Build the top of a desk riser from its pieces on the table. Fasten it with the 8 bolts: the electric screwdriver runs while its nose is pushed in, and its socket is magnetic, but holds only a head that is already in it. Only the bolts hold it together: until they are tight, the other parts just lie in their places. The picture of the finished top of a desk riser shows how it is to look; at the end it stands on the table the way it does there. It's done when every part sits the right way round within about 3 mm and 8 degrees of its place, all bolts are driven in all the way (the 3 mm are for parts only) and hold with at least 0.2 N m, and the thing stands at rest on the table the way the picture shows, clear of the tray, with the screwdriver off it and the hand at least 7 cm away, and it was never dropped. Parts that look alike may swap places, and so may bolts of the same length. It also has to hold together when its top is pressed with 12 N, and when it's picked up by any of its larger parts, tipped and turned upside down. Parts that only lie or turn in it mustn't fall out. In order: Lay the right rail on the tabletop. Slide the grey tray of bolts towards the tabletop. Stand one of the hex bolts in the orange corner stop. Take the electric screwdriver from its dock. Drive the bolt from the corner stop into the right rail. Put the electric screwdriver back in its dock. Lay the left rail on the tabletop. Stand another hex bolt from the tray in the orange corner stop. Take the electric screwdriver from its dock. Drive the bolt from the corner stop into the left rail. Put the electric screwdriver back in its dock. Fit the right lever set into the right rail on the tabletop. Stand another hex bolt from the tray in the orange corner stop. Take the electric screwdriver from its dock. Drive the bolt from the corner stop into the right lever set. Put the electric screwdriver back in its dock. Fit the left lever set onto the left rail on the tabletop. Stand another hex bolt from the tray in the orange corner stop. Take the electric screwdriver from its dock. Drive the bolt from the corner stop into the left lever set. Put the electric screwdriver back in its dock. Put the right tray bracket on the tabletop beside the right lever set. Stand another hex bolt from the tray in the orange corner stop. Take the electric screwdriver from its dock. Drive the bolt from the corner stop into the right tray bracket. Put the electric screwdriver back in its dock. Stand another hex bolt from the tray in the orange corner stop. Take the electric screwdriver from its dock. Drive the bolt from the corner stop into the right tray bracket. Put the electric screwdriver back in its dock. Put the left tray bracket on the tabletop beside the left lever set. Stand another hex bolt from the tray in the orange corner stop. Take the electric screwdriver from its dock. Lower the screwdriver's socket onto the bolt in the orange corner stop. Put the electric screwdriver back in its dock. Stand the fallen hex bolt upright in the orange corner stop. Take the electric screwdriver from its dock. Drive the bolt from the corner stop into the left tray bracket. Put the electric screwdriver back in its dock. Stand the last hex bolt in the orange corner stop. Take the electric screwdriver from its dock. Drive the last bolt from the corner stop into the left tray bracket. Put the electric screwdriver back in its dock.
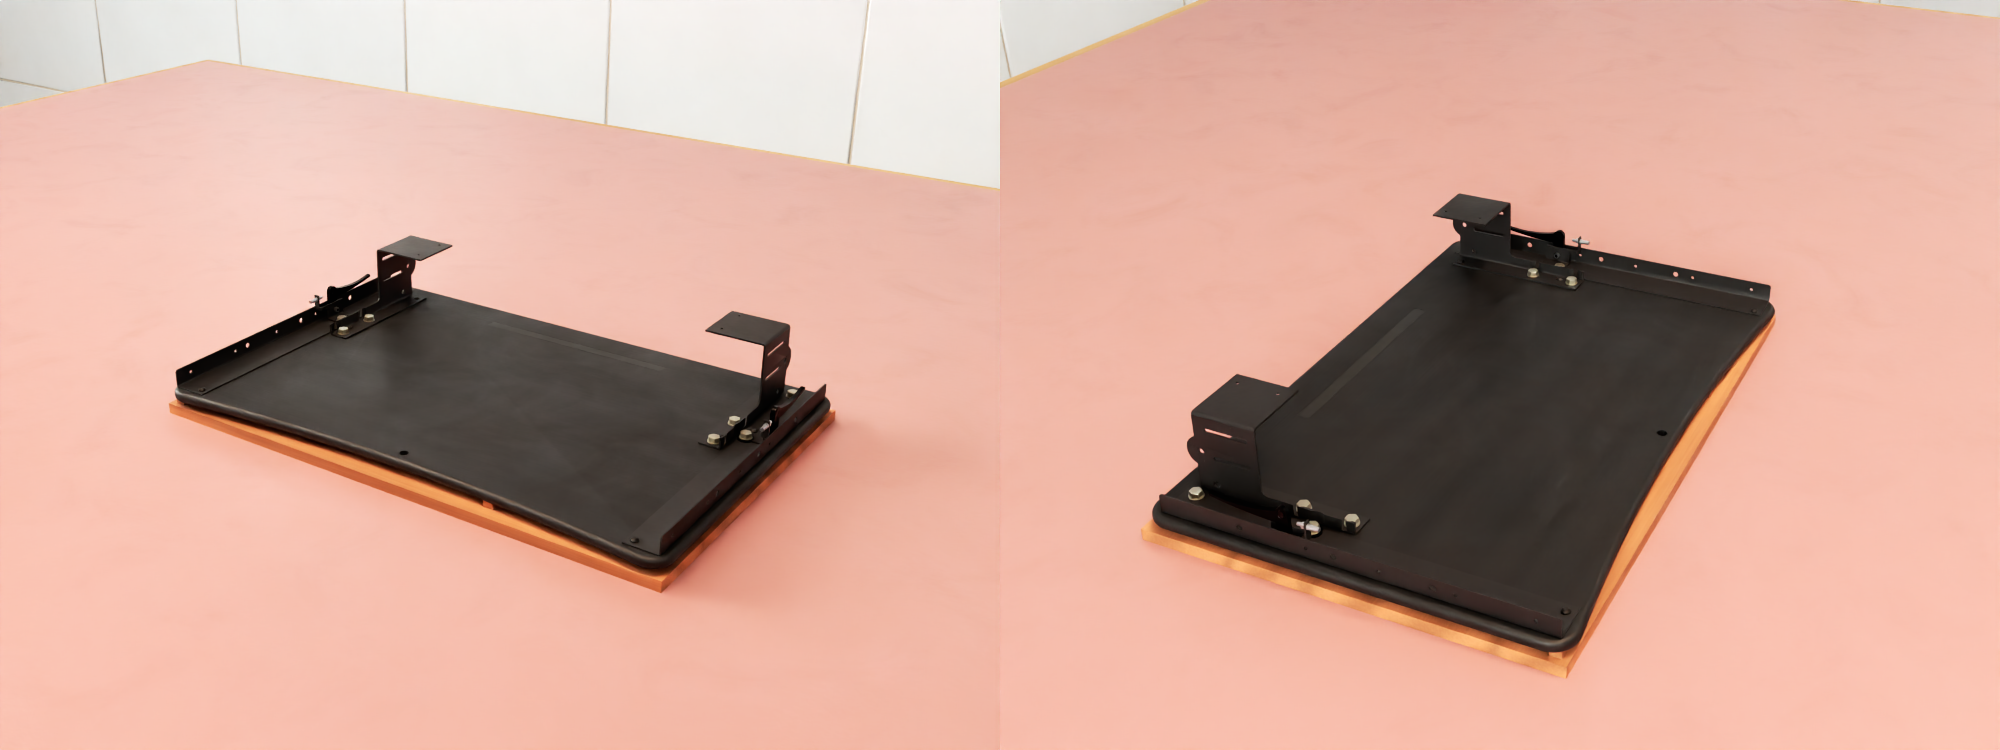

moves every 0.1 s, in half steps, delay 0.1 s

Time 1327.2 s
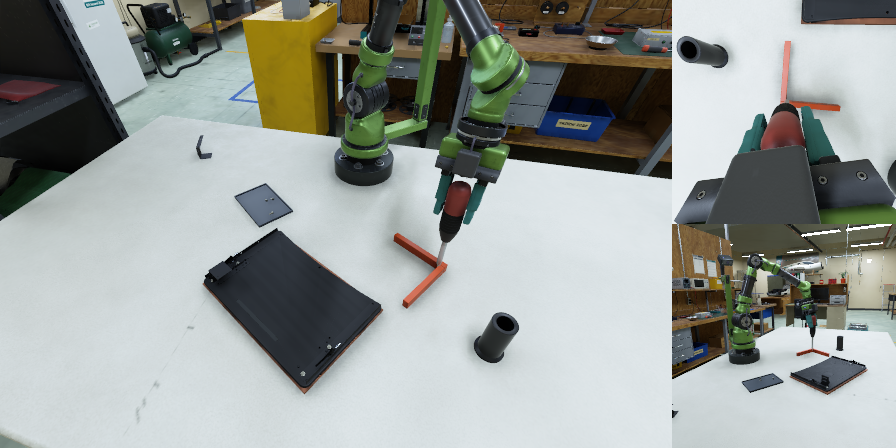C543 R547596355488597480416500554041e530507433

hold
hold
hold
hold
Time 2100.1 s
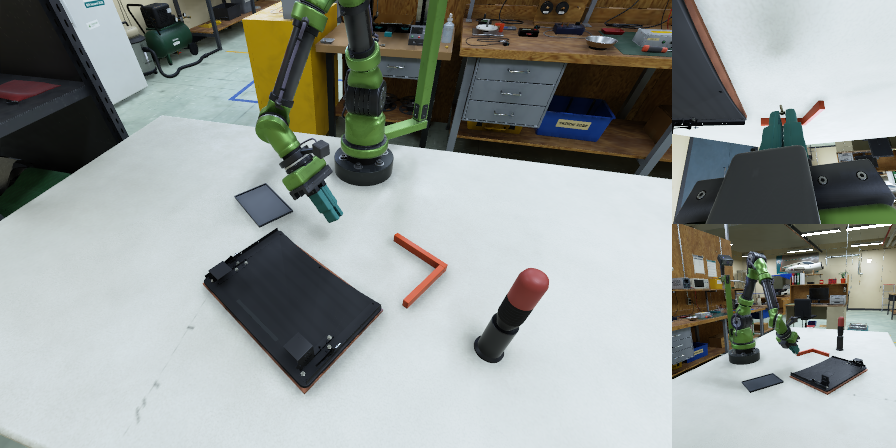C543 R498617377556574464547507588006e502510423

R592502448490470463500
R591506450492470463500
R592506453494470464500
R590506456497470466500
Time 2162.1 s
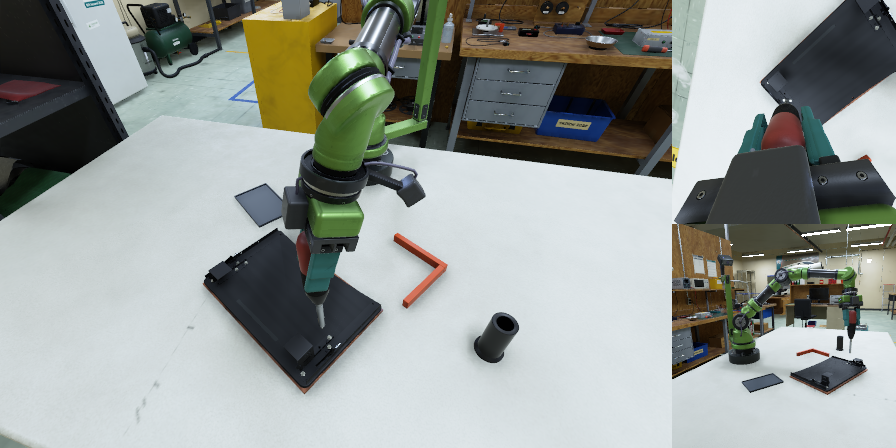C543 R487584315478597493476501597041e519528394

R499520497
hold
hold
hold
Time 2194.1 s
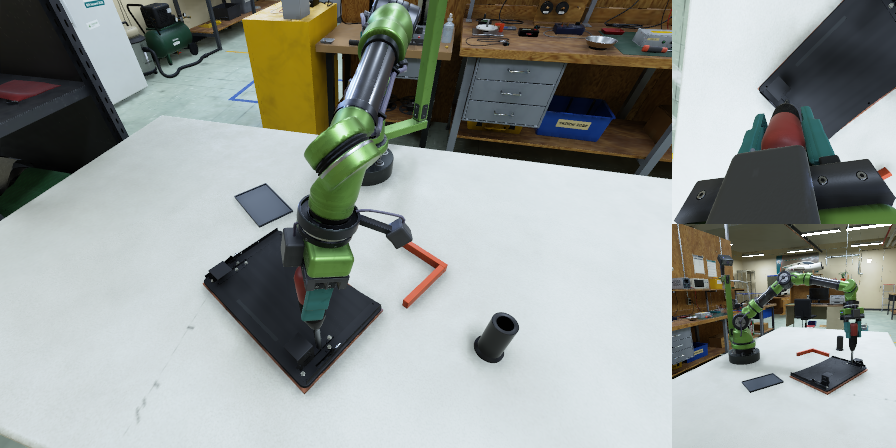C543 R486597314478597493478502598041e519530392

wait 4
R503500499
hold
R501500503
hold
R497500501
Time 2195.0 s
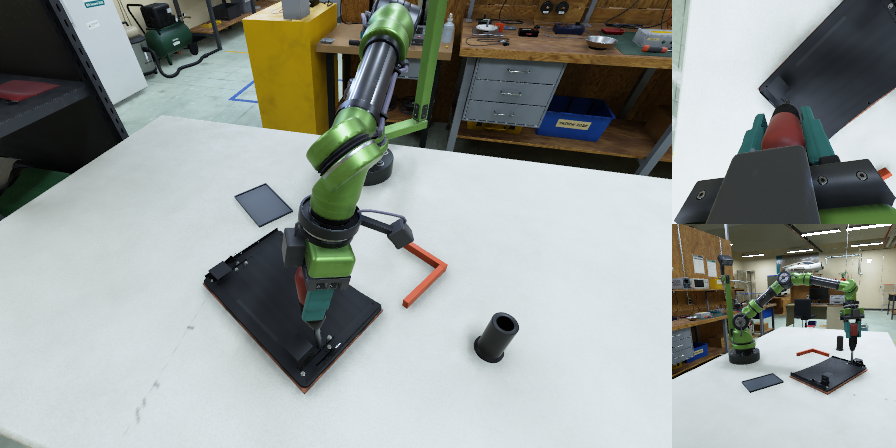C543 R486597314478597493478502598041e519530392

R498500499
R499500497
R501500498
R503500499
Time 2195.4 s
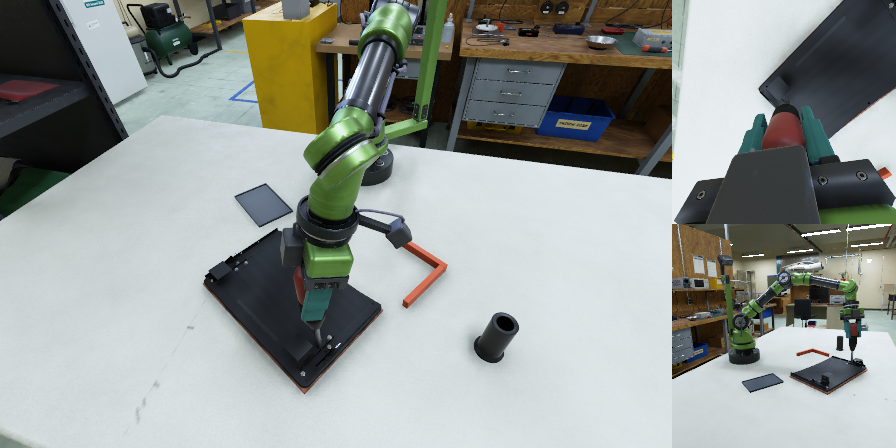C543 R486597314478597493478502598041e519531392

hold
R502500501
R499500502
hold
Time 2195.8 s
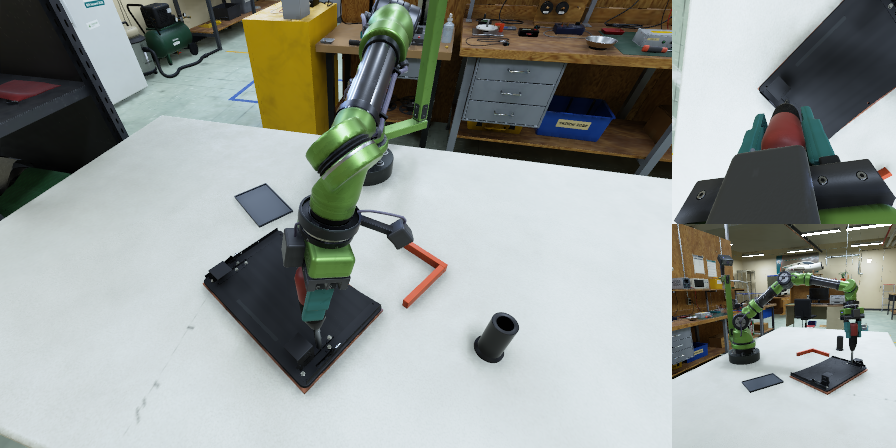C543 R486597314478597493478502598041e519530392

R500500500
hold
hold
hold
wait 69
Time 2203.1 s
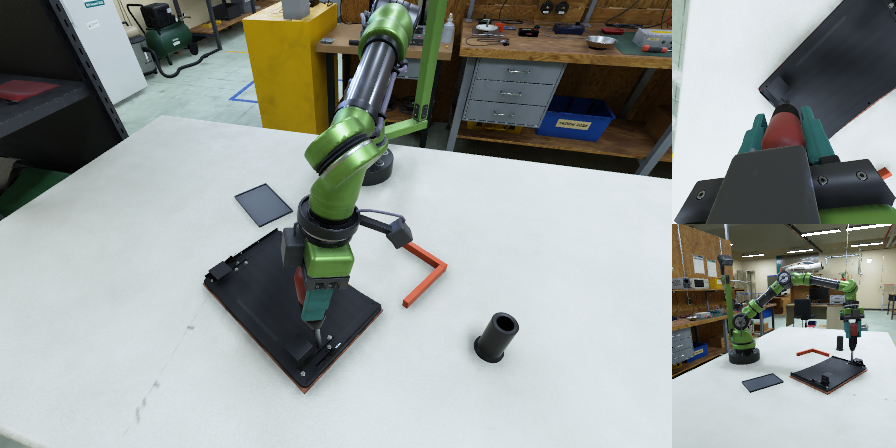C543 R486597314478597493478502598041e519530392

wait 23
R500504500
R502506501
R501506503
R501506503
R500508500
R502510501
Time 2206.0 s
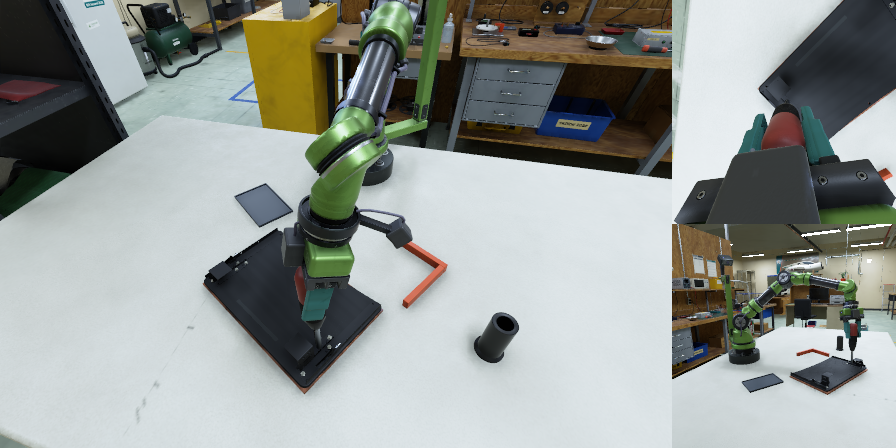C543 R486597314478597492478503598041e519530393

hold
R501508503
hold
hold
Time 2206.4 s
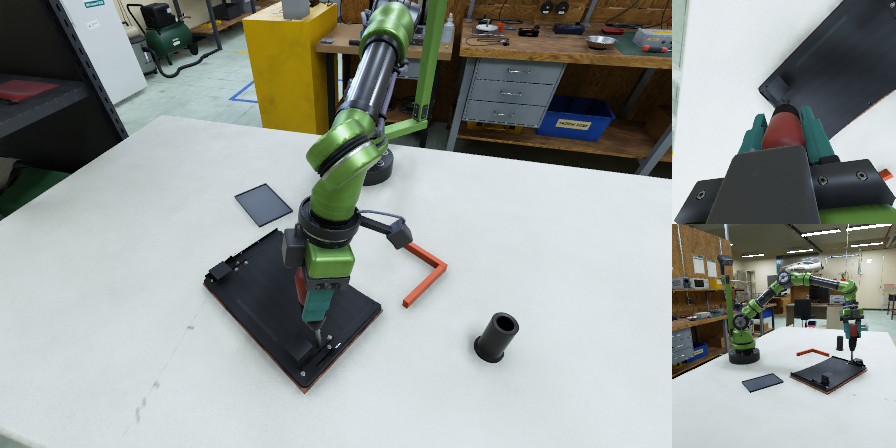C543 R486598314478597492478503598041e519530393

hold
hold
hold
hold
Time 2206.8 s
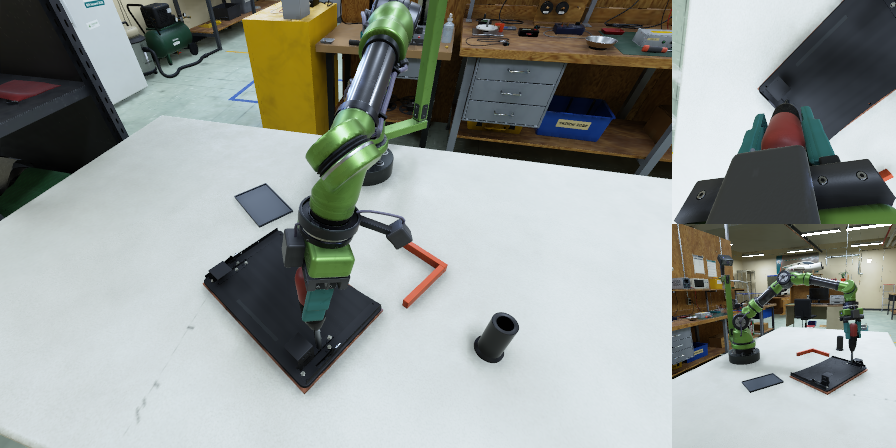C543 R486598314478597492478503597041e519530393

hold
hold
hold
hold
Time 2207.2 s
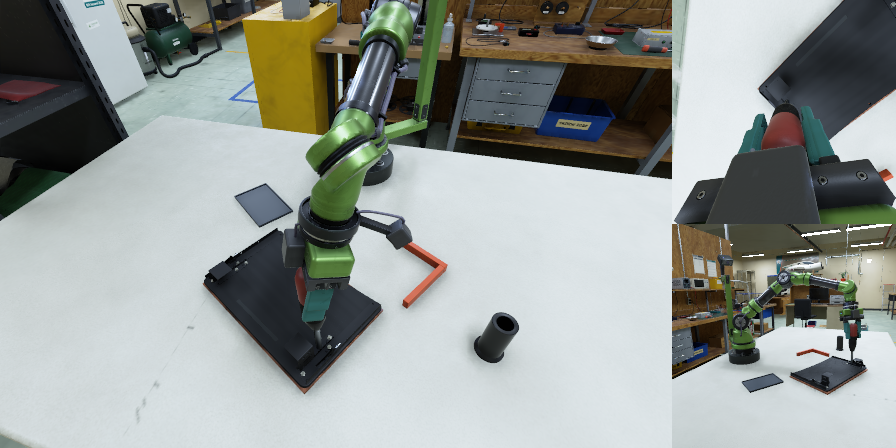C543 R486598314478597492478503597041e519530393

hold
Re509508494
hold
hold
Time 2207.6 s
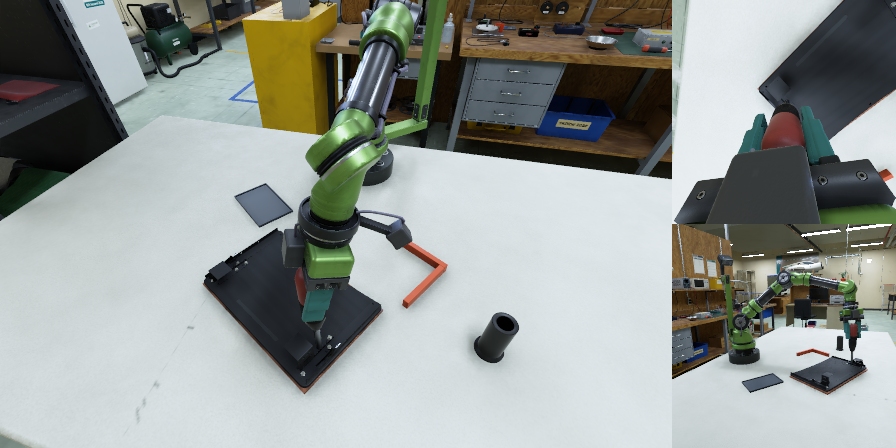C543 R486598314478597492478503598041e520530392

R502508501
hold
R501508503
R499508502
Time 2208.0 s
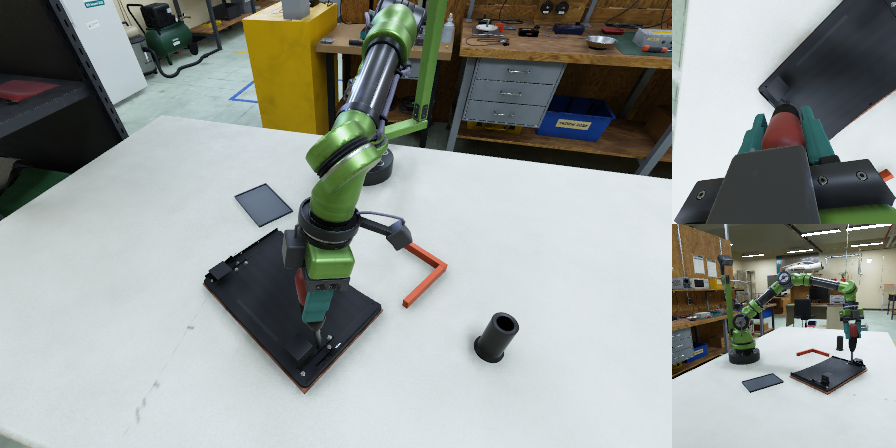C543 R486598314478597492478503598041e521530392

R499510502
hold
hold
hold
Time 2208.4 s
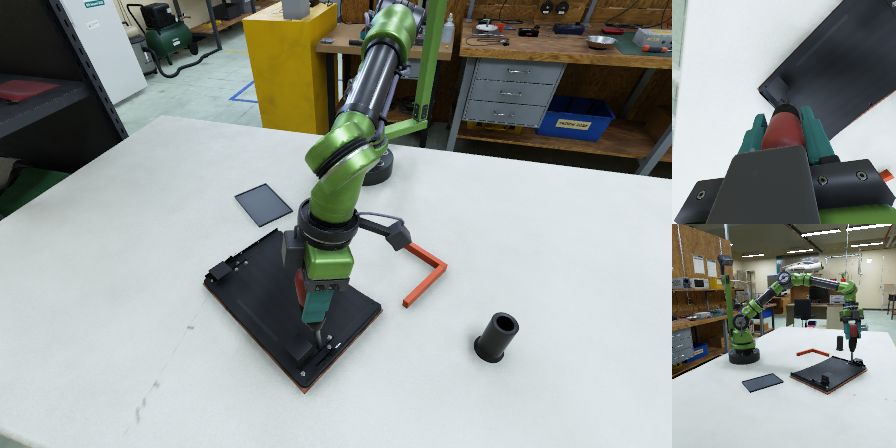C543 R486598314478597492478503597041e521531392

hold
R501508503
hold
hold
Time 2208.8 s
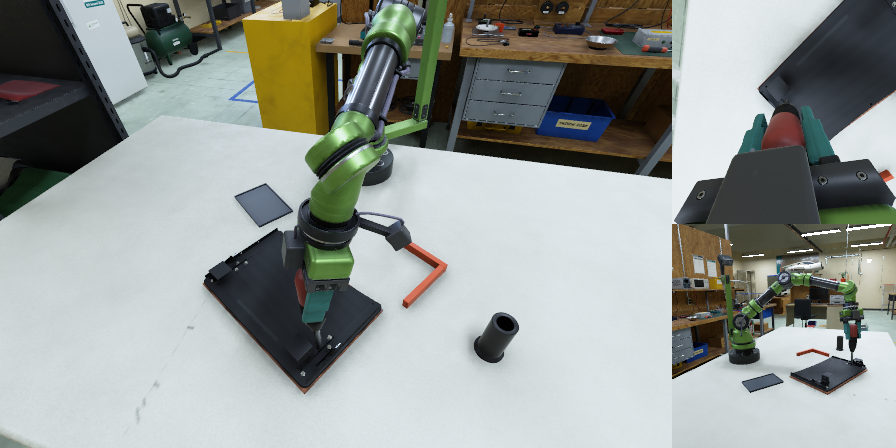C543 R486598314478597492478503597041e521530392

hold
hold
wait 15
R501504503
R501498503
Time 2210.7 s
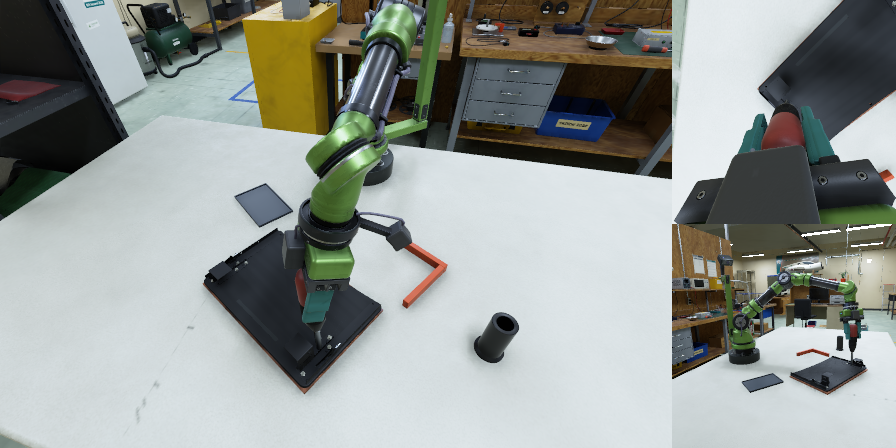C543 R486598314478597492478503598041e521530392

R500496500
hold
hold
R501504503
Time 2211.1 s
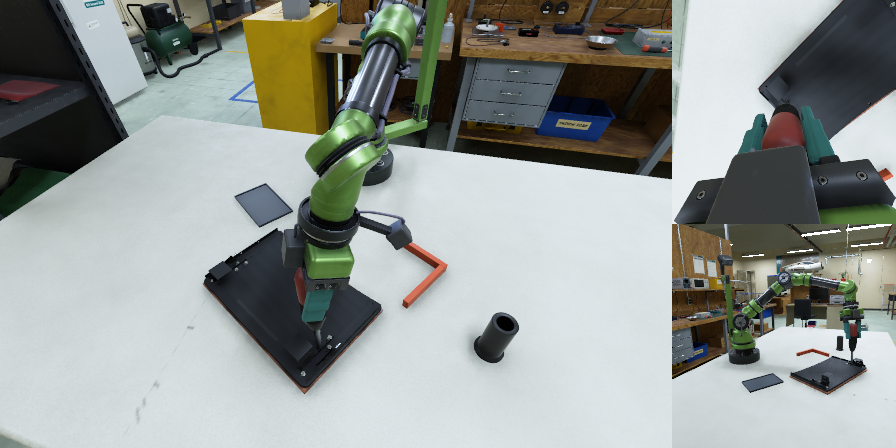C543 R486598314478597492478503598041e520531392

R501508503
R502510501
R502510501
hold
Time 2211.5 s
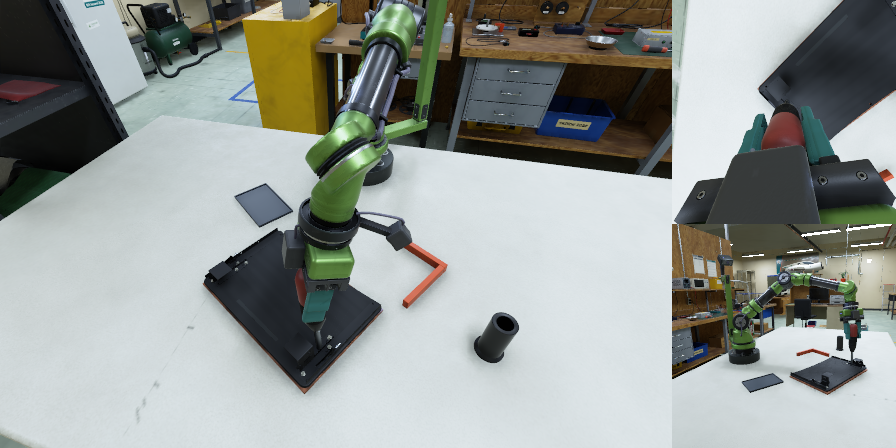C543 R486598314478597492478503597041e521530392

R499508502
hold
R499506502
R500502500
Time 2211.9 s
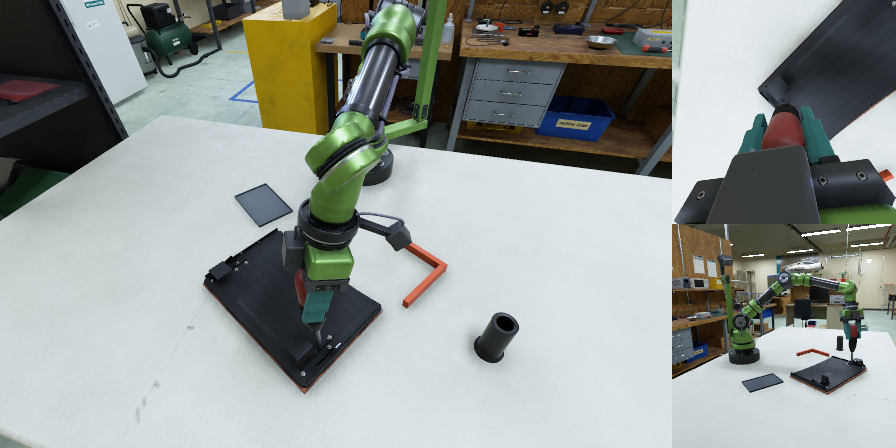C543 R486598314478597492478503598041e520531392

R500500500
R500498500
R500498500
hold
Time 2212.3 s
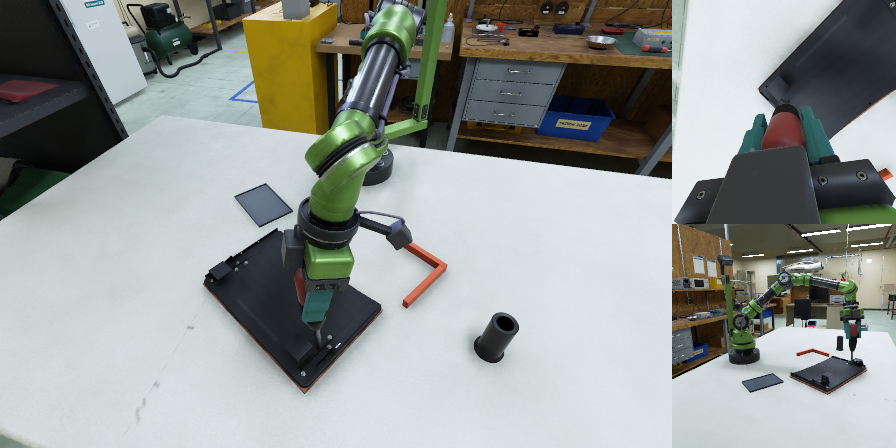C543 R486598314478597493478503598041e520531392

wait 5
R503498502498500503500
R508498507496500507500
R511498509492500509500
R510500511491502511500
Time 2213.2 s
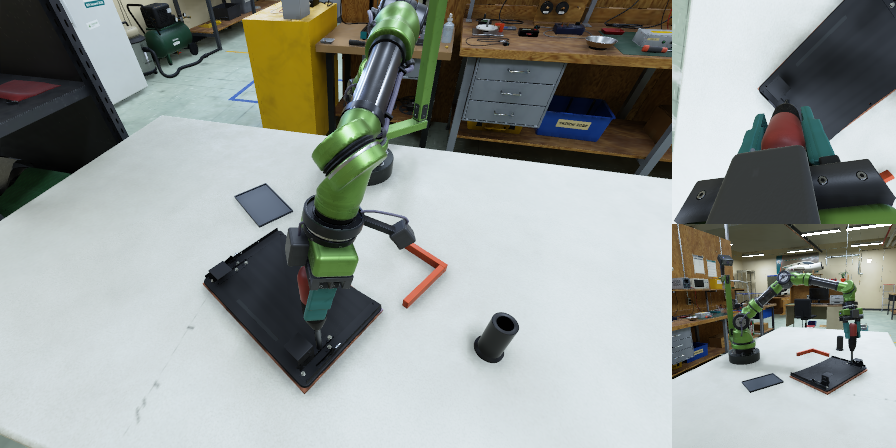C543 R487598314476597491478504597041e522529393

R512500512491500511500
R513500513488500512500
R513502513488500512500
R515502514489500514500
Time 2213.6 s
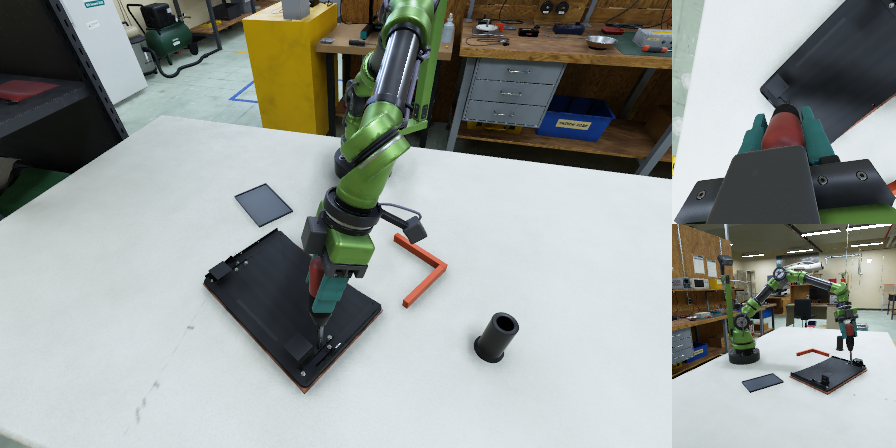C543 R489598317468593483478510597041e528524400

R515502514489500514500
R513504513490500513500
R512504512489500510500
R512504512492500509500
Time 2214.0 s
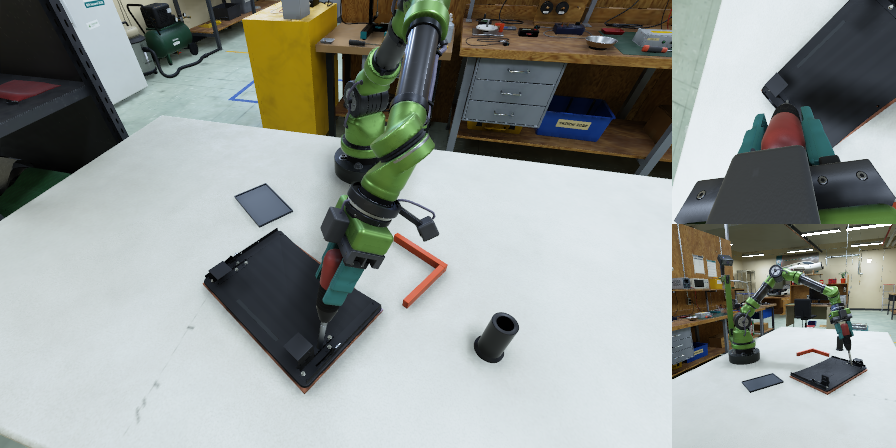C543 R493598320458587475476516596041e534521405

R509504508493500508500
R508502507494502506500
hold
hold
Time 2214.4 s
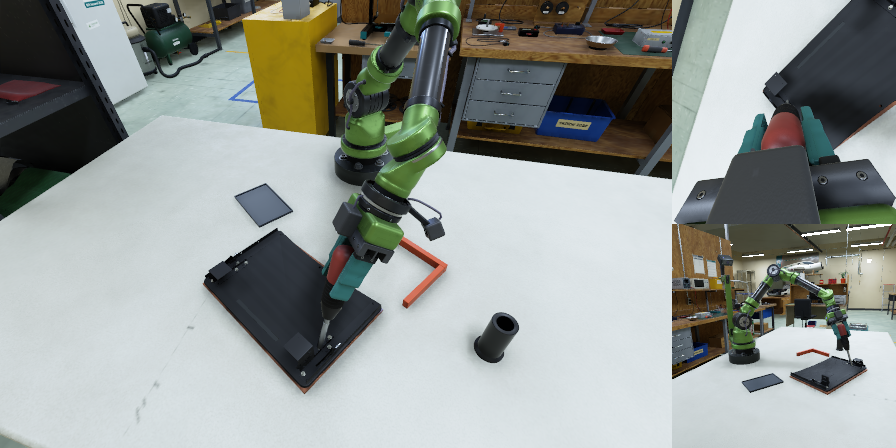C543 R495599322453583469475521595041e539520409

R500496500
R502492501
R502482504
R504474505
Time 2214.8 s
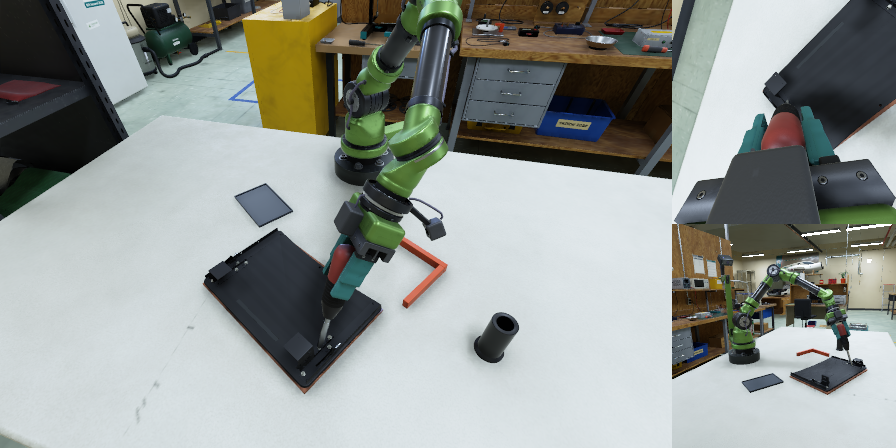C543 R495599322453583470476521595041e539520409

R506470506
R506474506
R503484502
hold
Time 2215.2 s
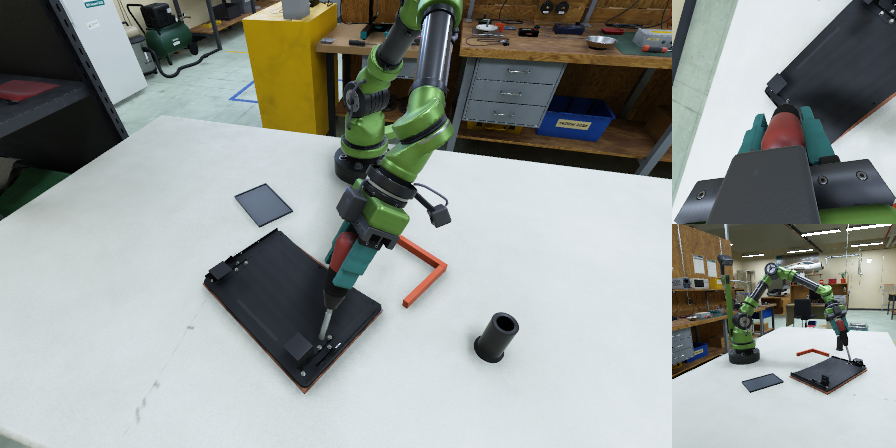C543 R496593323453583470476521595041e539518412

hold
hold
Re519508500
hold
